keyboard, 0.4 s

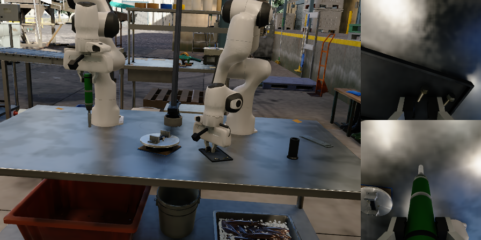R -348 231 1369, -1 100 0, -94 -1 33, 30. L 153 530 1464, -3 100 -3, -64 0 77, 13. Camera 1309, 1 27 96, 100 -4 0

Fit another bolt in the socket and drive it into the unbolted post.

R> x30 L> f3
